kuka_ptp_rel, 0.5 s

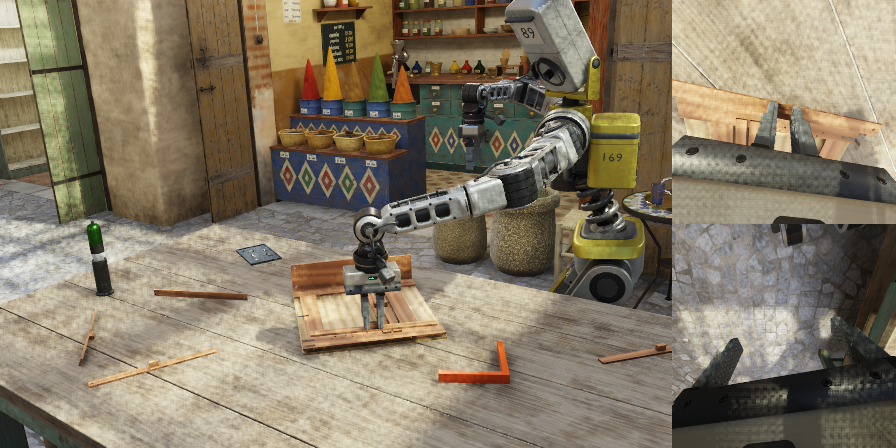R joints 104 59 -91 129 -77 94 -110, 327 -203 221, -1 1 -100, -1 100 1, 110. L joints 67 82 -80 62 93 -77 -83, 363 635 73, 0 1 -100, 88 47 1, 17. Torso joints 369. Base. Camera -72 1771 677, 39 -87 -30, -92 -39 -6

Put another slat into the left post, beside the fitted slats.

R: PTP_REL {A1 0.01, A2 0.06, A3 0.01, A4 0.06, A5 0.00, A6 -0.01, A7 0.01}
L: PTP_REL {A1 -0.10, A2 -1.86, A3 2.20, A4 11.35, A5 -3.77, A6 -1.29, A7 -22.94}
L: GRIP(9.5)
